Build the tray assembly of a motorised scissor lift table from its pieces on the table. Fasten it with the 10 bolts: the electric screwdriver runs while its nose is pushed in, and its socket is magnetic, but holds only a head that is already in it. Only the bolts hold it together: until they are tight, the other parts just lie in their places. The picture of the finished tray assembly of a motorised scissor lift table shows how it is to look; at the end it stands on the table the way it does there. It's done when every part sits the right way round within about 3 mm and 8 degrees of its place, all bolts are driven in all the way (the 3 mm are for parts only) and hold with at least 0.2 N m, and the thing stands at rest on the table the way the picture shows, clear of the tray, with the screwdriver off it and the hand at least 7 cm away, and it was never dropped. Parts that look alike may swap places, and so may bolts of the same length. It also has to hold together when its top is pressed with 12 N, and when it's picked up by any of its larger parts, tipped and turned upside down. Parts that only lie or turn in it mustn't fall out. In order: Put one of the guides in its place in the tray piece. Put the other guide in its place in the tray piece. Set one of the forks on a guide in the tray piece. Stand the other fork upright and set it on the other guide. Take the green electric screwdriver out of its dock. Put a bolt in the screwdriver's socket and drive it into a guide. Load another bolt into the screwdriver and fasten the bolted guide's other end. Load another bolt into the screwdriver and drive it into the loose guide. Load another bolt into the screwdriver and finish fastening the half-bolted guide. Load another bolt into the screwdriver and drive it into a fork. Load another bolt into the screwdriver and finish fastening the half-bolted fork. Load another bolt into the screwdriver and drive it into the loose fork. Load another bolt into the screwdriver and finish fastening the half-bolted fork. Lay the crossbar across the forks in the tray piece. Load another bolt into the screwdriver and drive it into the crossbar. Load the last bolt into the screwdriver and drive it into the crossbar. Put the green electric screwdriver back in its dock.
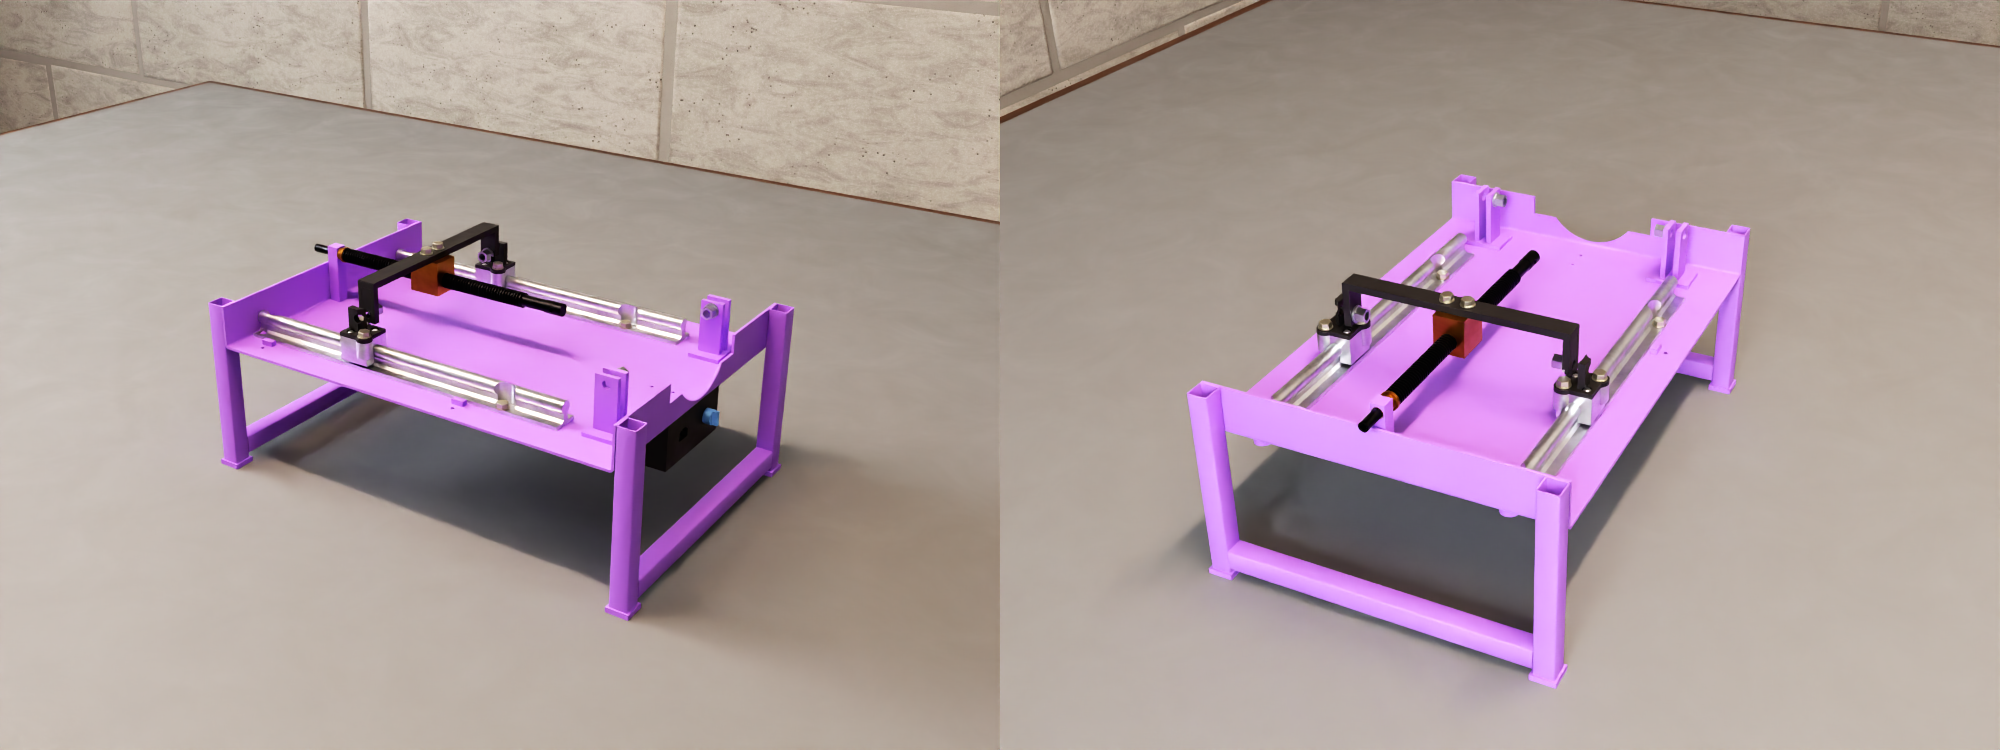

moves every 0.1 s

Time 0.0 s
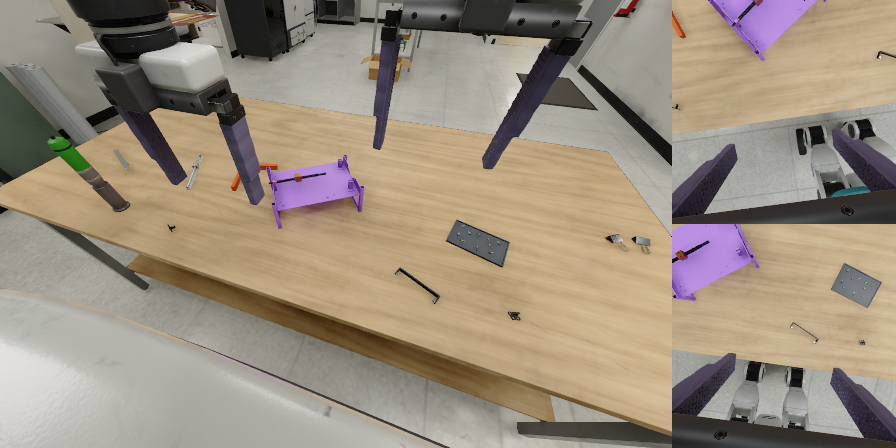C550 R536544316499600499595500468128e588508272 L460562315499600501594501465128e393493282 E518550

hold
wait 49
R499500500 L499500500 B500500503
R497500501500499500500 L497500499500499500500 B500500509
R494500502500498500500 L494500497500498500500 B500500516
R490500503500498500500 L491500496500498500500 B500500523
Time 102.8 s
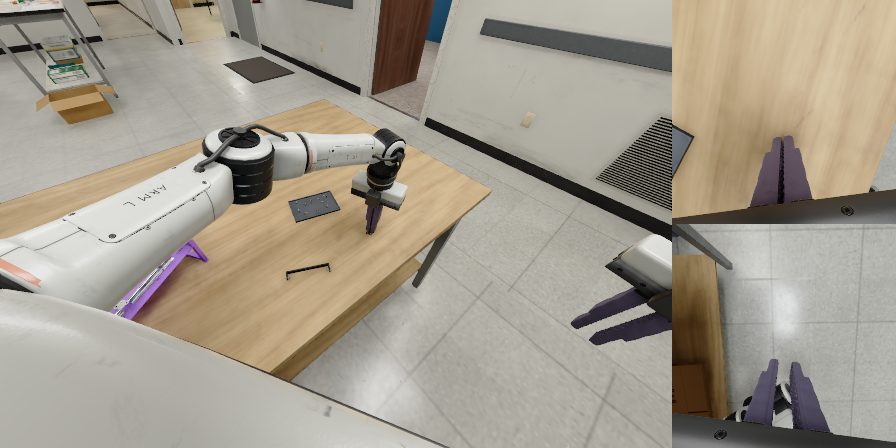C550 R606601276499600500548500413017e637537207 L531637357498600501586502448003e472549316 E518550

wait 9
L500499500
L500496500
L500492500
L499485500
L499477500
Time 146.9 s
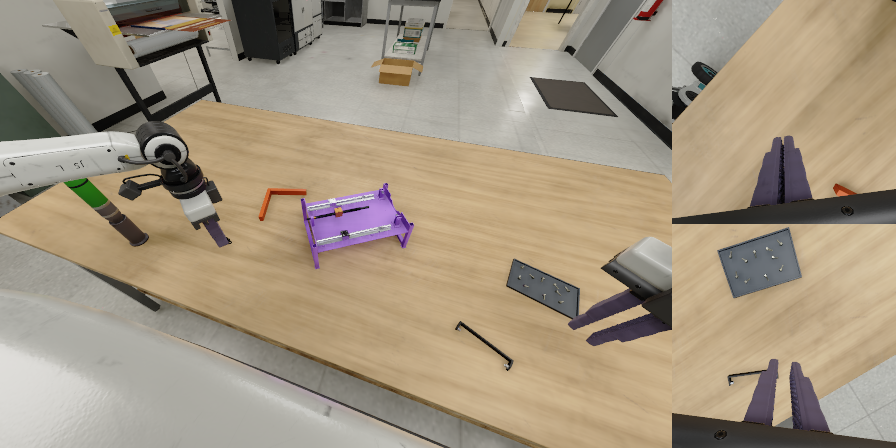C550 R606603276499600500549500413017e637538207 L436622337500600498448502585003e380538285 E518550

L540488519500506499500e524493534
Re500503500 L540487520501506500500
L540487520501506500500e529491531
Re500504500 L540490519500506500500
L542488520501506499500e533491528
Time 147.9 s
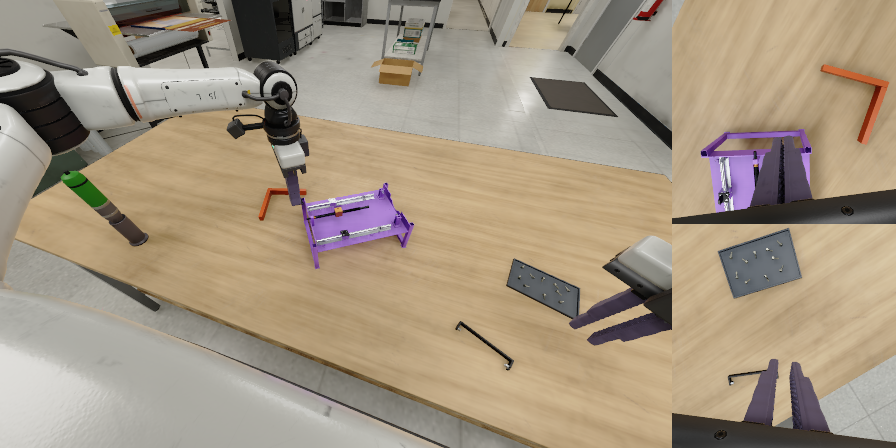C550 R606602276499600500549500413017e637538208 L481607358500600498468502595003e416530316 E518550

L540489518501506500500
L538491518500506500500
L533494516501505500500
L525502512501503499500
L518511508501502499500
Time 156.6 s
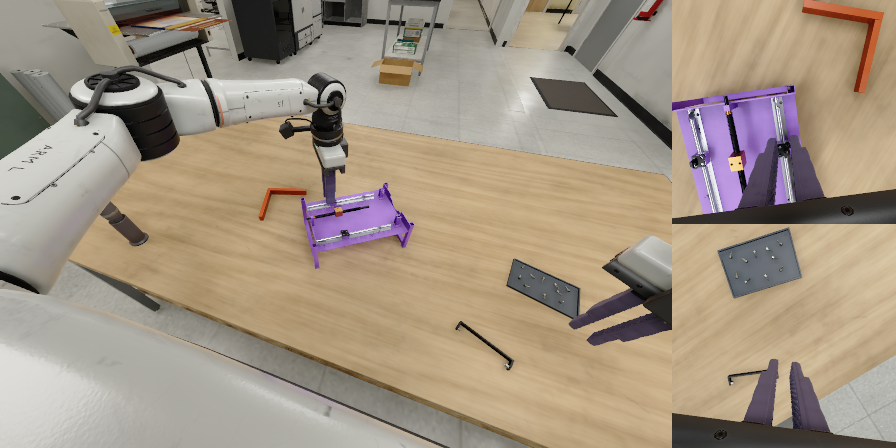C550 R606602276499600500549500413017e637538207 L501615367500600498477502597017e441535322 E518550

L499482500500501500500
L496474499500503501500
L491467499500504501500
L487461499501507501540
L483457499501509501540
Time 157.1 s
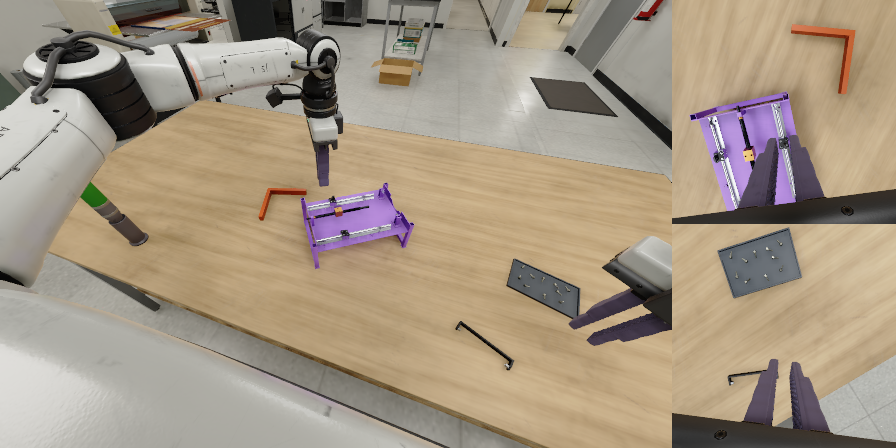C550 R606602276499600500549500413017e637538207 L497599367499600500484500599017e437528321 E518550

L480456498501510501540
L479457497501511501540
L478459497501511502526
L477462498501511502500
L473468498501511502500
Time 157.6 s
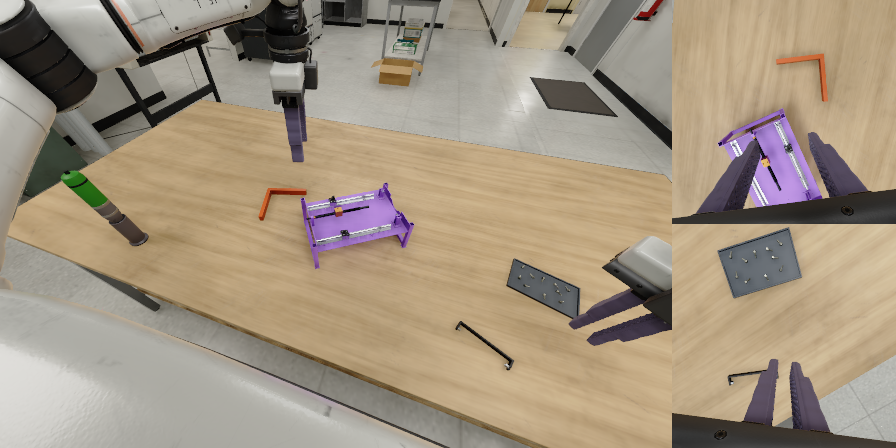C550 R606602276499600500549500413017e637538207 L485576365497600503505497600066e427518317 E518550

L466476497500510502500
L460486496500510502500
L455494495501511502500
L452498495501511502500
L452500495500511502500
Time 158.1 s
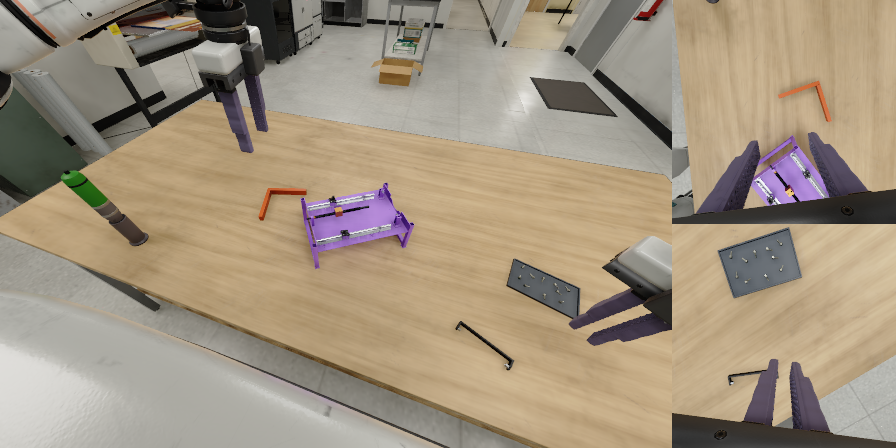C550 R606602276499600500549500413017e637538207 L463568363495600506525496597066e410517311 E518550

L452500495500511502500
L451499496501510502500
L450498495501510502500
L450499495500511503500
L451500495500511503500
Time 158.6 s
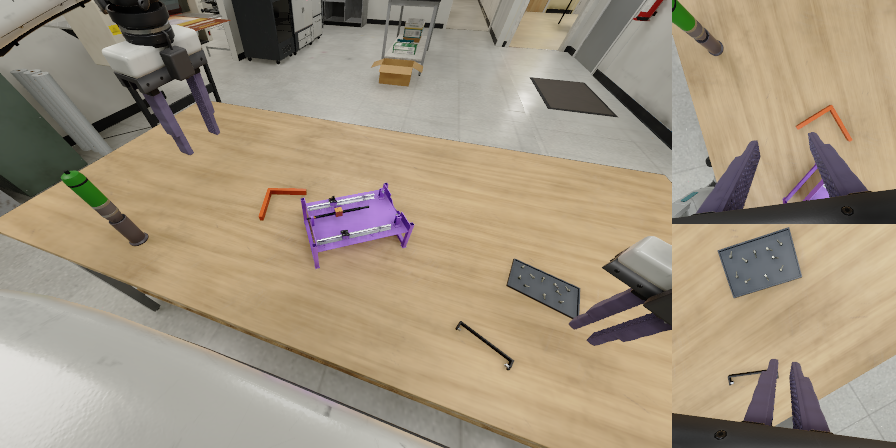C550 R606602276499600500549500413017e637538207 L433568361493599509547496588066e393522299 E518550

L450501495501510502500
L449501494501510502500
L450500494500511503500
L451499495500511503500
L451499496501510503500
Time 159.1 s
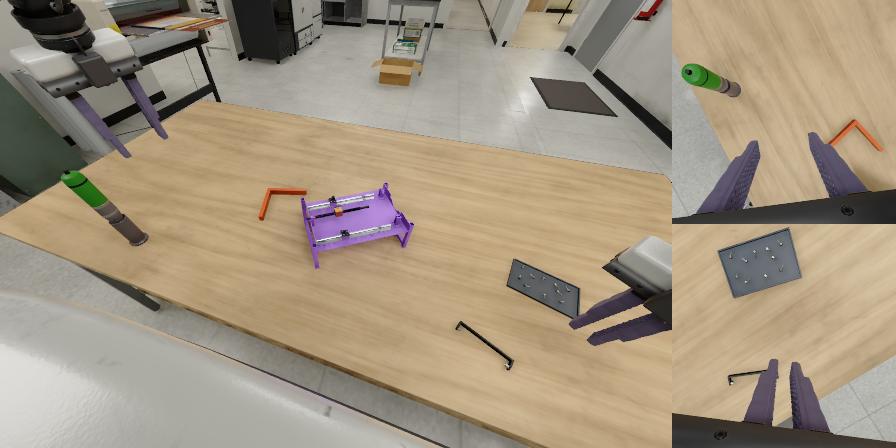C550 R606602276499600500549500413017e637538207 L405568358491599512564496576066e381527287 E518550

L451499496501510503500
L451500495500511503500
L452502495500511503500
L452504495501511503500
L454508495501510504500
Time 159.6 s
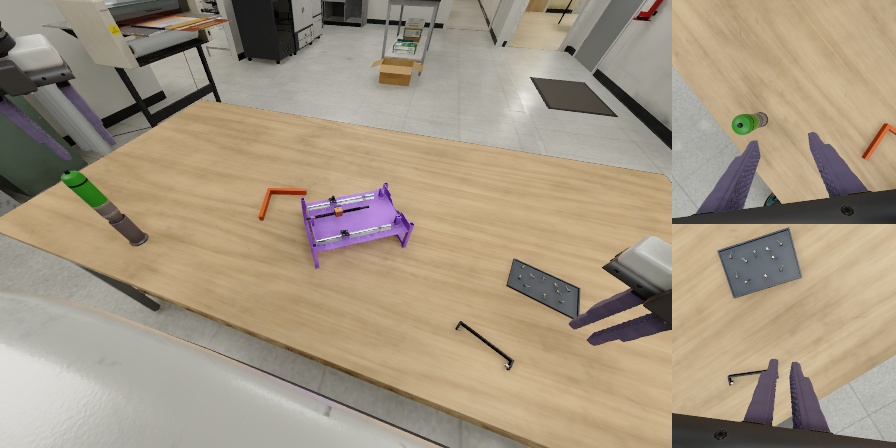C550 R606602276499600500549500413017e637538207 L380569356490598515578498563066e375532278 E518550

L458512496501510504500
L464515498500509503500
L469516498500507502500e497508492
L478514498500505502500
L488510499501503502500
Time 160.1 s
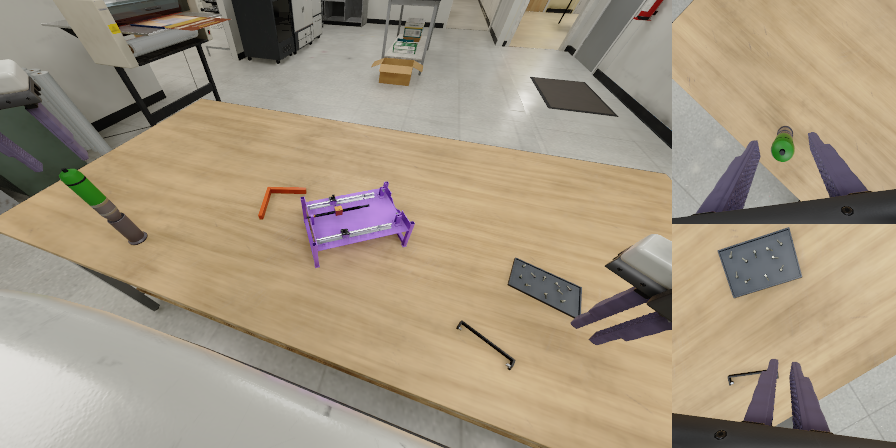C550 R606601276499600500549500413017e637538207 L361576354488598517587502550066e373534272 E518550

L495506499
L498503499
hold
hold
hold
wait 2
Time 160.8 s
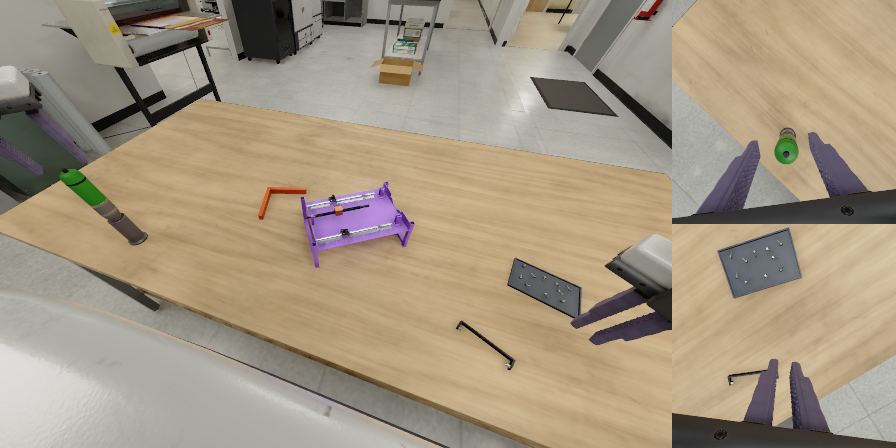C550 R606601276499600500549500413017e637538207 L360577354487598518587502550066e372535271 E518550

L501504500
L501509499
L501517497
L501525497
L500531499
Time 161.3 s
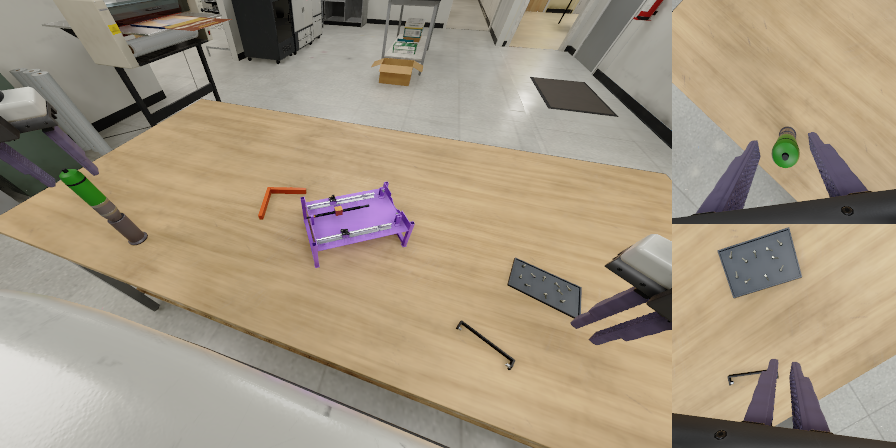C550 R606601276499600500549500413017e637538208 L361584353487598518587502550066e371536268 E518550

L499534500
L500534500
L501533500
L501527500
L500519500
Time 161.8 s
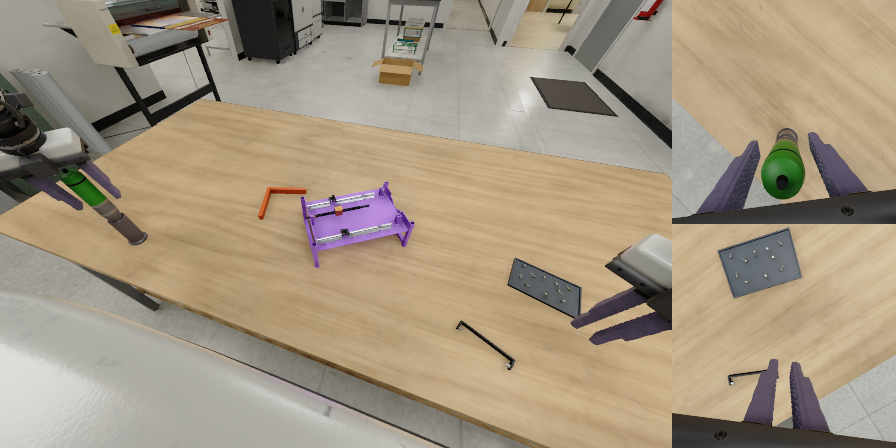C550 R606601276499600500549500413017e637538207 L361602353487598517587502550066e371537266 E518550

L500512500
L500507500
L500502500
hold
L500500500500500500460
L500500500500500500460
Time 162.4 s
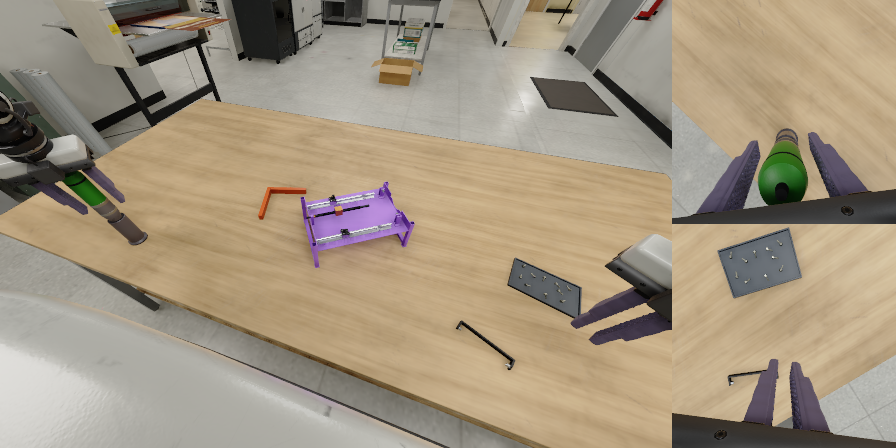C550 R606601276499600500549500413017e637538207 L361606353487598518587502550066e371537265 E518550

L500500500500500500460
L500500500500500500460
L499500500500500500463
hold
hold
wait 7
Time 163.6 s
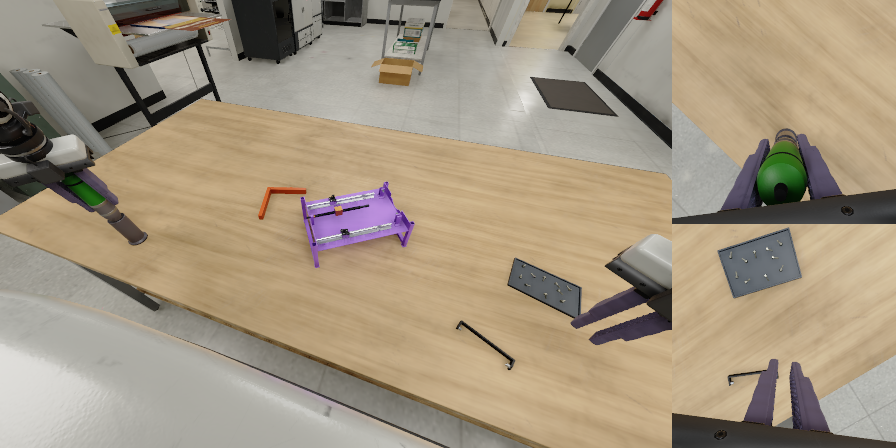C550 R606601276499600500549500413017e637538207 L361606353488598518587502550037e370537265 E518550

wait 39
R500498500 L499498500
R501495500 L499495500
R503493502500501500500 L499487500
R507493507500502500500 L499477500
R513495514500503500500 L501468500
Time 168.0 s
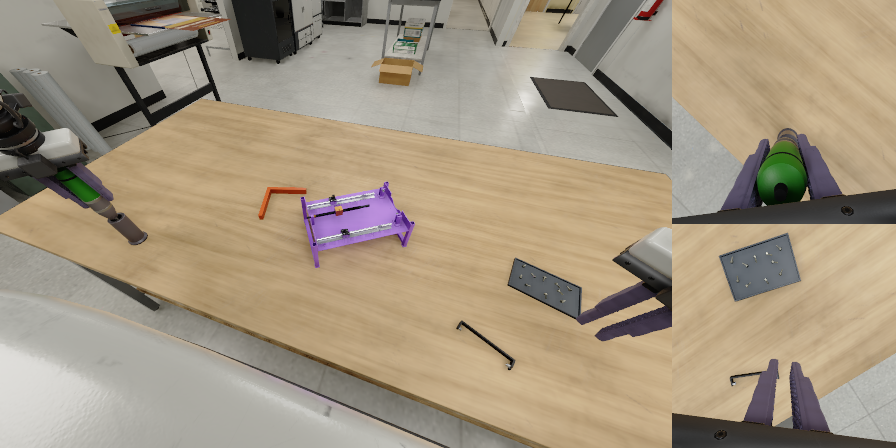C550 R608598277499600500547500412017e637538208 L360601353487598518587502550037e371537265 E518550

R521500521500504500500 L502461501
R527505527500505500500 L503458501
R530510531500506500500 L504459500
R532512532500506500500 L511463498
R533512532501506499500 L520470496
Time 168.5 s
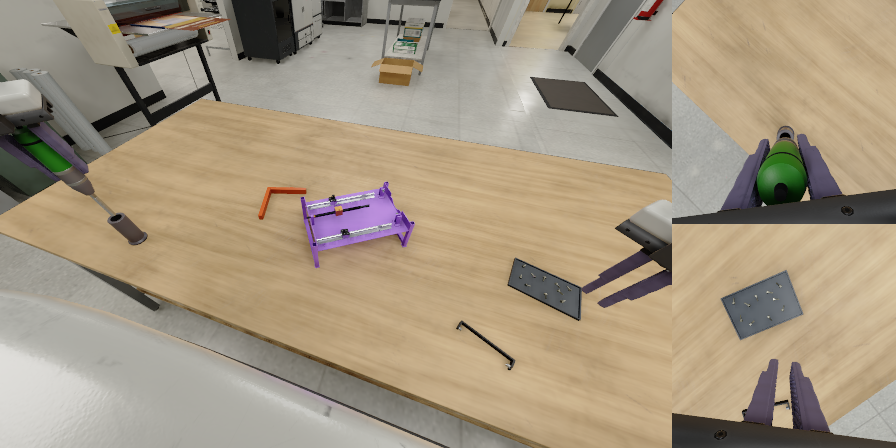C550 R623602292498600499538500408017e636539219 L363580353488598518587502550037e372535269 E518550

R532512532501506499500 L531479495
R532511532501507499500e492501528 L541489493
R530510531501507499500 L546495491e501501502
R526509527501505499500e490501527 L548498490499500499500
R521508522501504499495 L549499490
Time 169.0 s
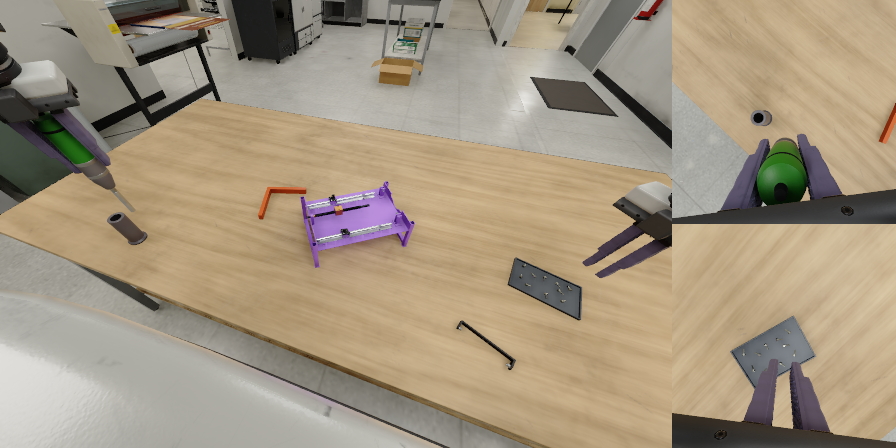C550 R639607308498600499527500404017e631541235 L385574348487598518587503550037e372535270 E518550

R515504516501503499500 L549498490
R509503509 L549498490500499499500
R504501505501501499505 L550497491
L550497491
L550496490
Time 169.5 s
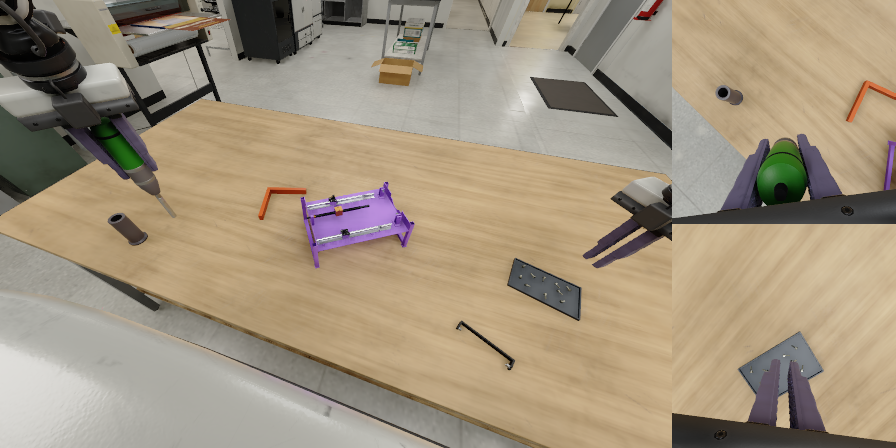C550 R643609314498600500524500403012e628541240 L409574344487598518586502551037e375533277 E518550

L549495490e512489523
L549495490499499500500
L550497490e518486526
L550498491
L551494492
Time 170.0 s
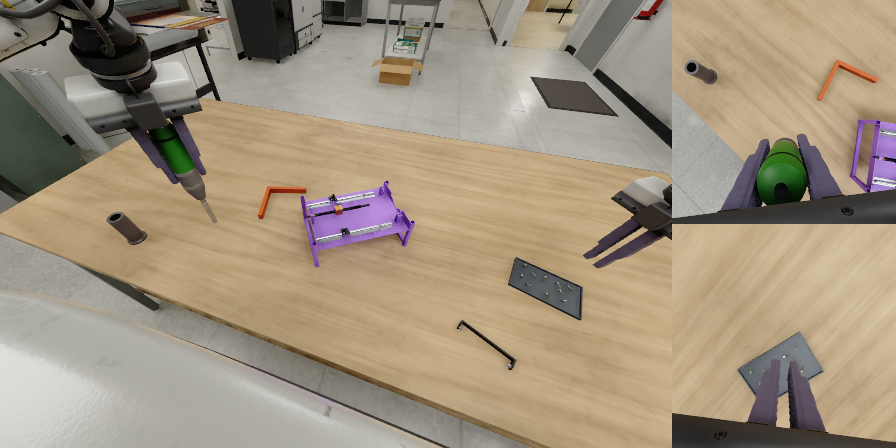C550 R643609313499600500524500403012e629541240 L436572338486598517586503552037e384526291 E518550

L551495491500500499500
L550496491
L550497491
L550497491e536479524
L550496491500499499500
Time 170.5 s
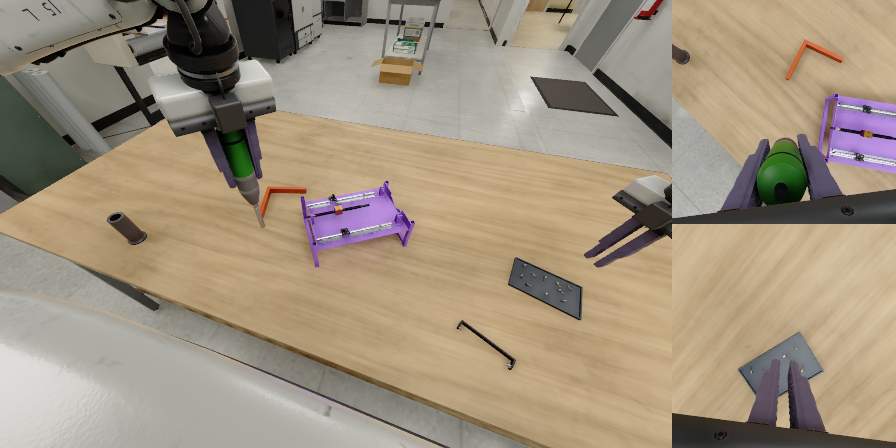C550 R643608313499600500524500403012e628541240 L464570333487598517586503552037e402517306 E518550

L549496492e540482518
L548497492
L548495493
L548496492
L548498492
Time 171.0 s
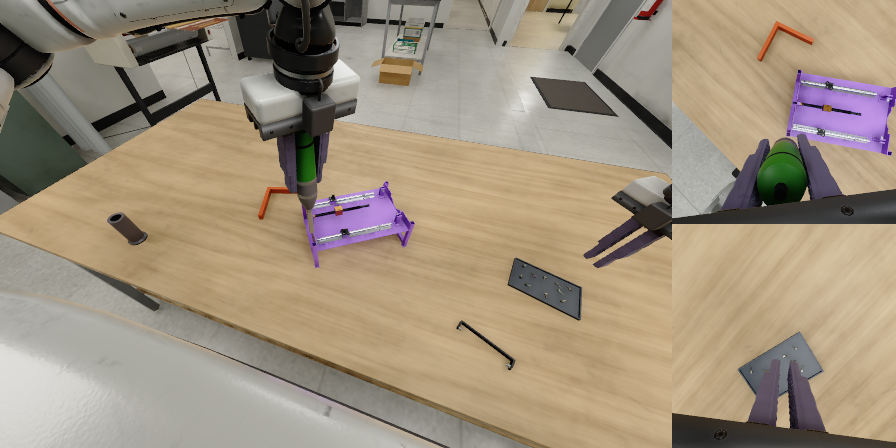C550 R643609313499600500524500403012e628541240 L493569328487598517585503553037e427510315 E518550

L549498493501499500500
L550497492e548491502
L549498491
L544499492
L536501494500500499500
